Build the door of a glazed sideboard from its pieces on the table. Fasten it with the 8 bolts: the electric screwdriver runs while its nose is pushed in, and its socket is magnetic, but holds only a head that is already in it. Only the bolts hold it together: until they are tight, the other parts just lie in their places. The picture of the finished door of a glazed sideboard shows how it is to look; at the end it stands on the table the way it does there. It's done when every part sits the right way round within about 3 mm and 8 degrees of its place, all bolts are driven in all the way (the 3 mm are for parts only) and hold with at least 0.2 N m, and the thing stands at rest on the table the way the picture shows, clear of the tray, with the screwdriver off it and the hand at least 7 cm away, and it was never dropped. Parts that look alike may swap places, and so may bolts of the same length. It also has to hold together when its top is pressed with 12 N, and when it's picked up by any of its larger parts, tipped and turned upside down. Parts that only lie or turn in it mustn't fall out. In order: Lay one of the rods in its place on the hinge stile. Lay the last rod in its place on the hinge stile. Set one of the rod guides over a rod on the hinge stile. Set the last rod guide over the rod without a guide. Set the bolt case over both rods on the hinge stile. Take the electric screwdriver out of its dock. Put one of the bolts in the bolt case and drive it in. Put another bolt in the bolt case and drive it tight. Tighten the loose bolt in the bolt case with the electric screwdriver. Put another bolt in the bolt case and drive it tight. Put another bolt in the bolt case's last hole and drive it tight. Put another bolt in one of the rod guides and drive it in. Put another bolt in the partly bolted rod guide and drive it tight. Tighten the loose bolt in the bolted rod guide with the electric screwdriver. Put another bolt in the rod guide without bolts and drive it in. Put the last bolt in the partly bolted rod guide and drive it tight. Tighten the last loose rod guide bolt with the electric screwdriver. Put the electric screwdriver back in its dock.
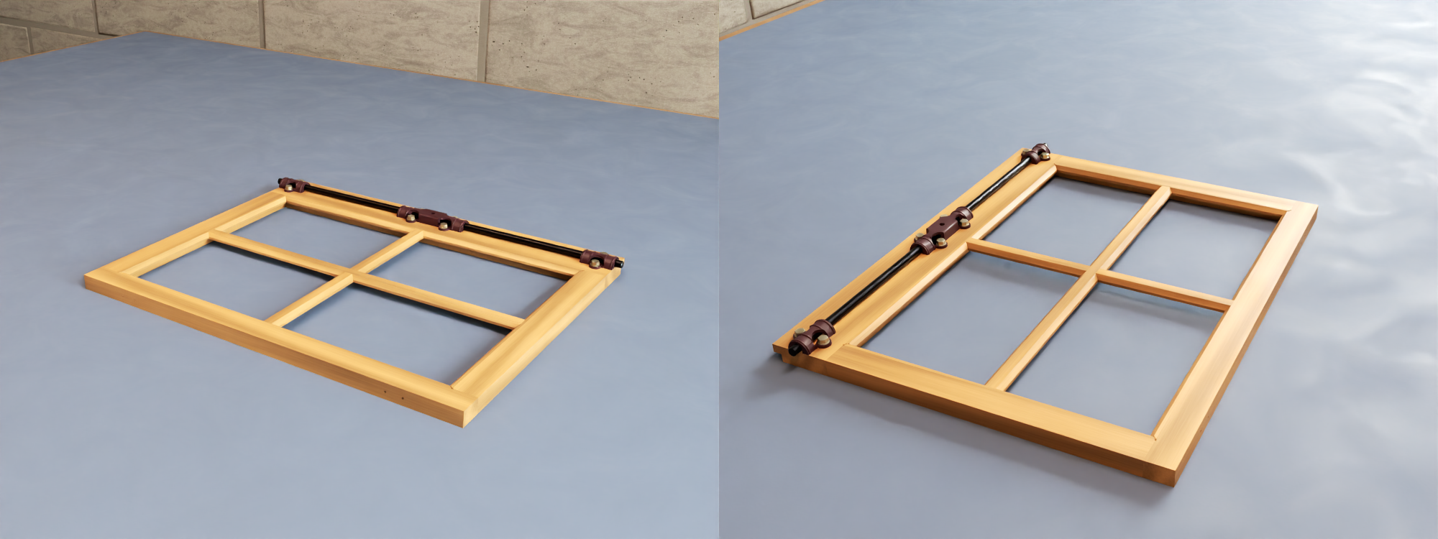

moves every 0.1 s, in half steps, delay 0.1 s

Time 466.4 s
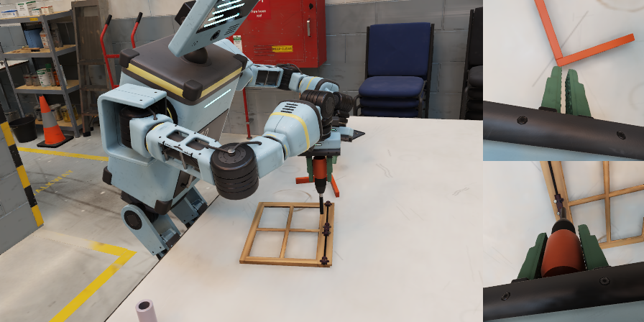C525 R537643516500600501402500520038e484603462 L561674609475589463417500556007e528612690

L537502606516526489500
L534504609515526488500
L534504603513526486500
L535502598513526486500
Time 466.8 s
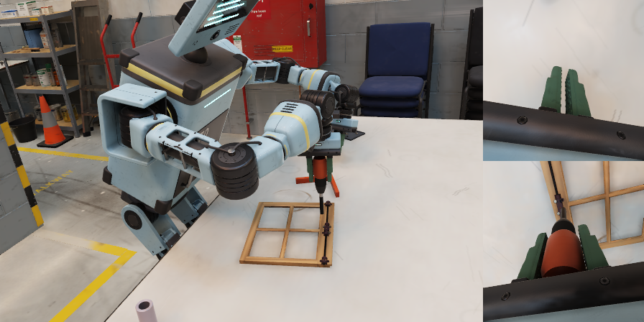C525 R537643516500600501402500520038e484603462 L570675633477595478430500571007e525606695

L538502600513526486500
L540504601513526486500
L539508603512526484500
L539512603510526485500
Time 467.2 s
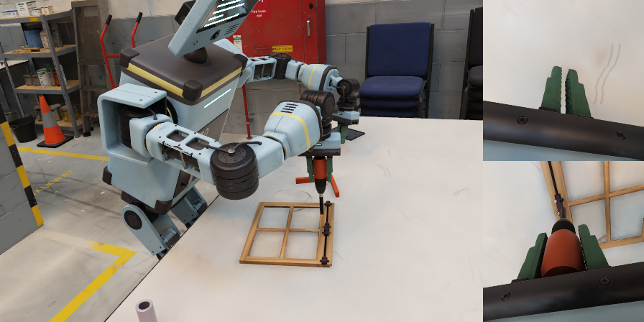C525 R537643516500600501402500520038e484603462 L578676655484598490446500584007e522602698

L540514599508526483500
L541516595508524483500
L541518595508524483500
L538518591508524483500
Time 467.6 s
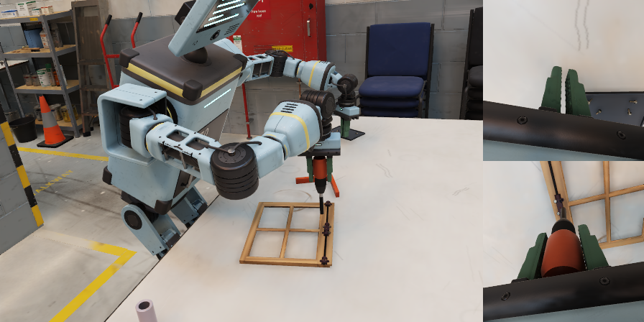C525 R537643516500600501402500520038e484603462 L587679677495600498463500593007e519601700

L532520585506522484500
L525520570505518486500
L521514554503516489500
L515508539502512491500
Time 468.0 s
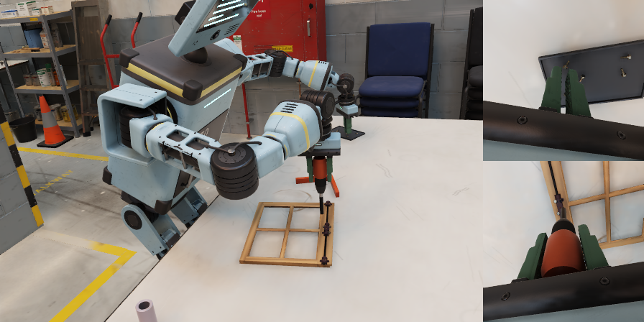C525 R537643516500600501402500520038e484603462 L594683694506600502478500598007e519601701

L509504525501506496500
L504504513501502498500
hold
L501500502
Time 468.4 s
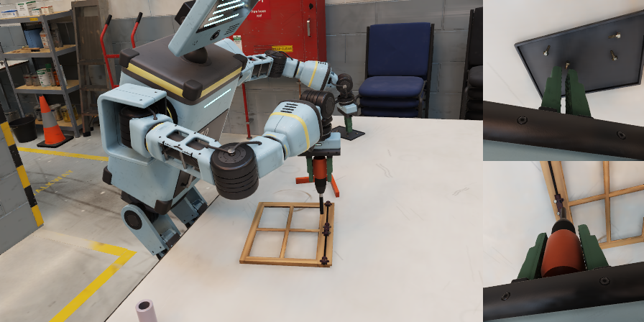C525 R537643516500600501402500520038e484603462 L596684699509600502483500598007e518601701

hold
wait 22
L500502500
L498504501
L498506499
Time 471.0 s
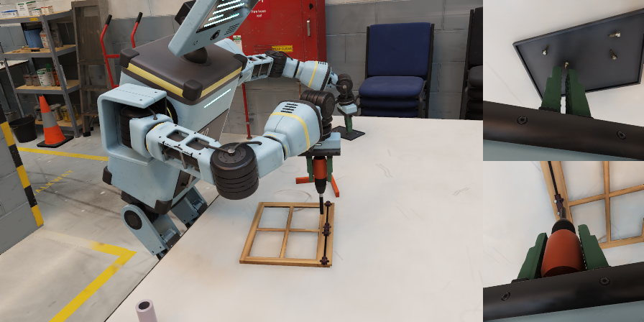C525 R537643516500600501402500520038e484603462 L596685699509600502482500598007e519602701

L498508501
L500508500
L502506499
L502504499
